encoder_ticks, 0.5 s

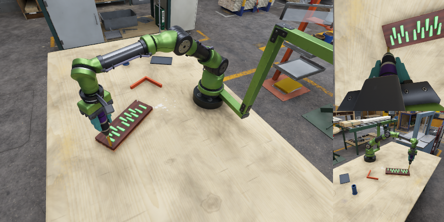R joints -17 49 -13 49 -21 99 35, 552 109 933, 1 0 -100, -85 -52 -1, 37. Camera 520 583 1430, -29 -63 -72, -91 41 1
1856,2602,1903,2605,1805,3179,2448,37

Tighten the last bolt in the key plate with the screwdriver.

1856,2603,1904,2613,1810,3168,2453,27
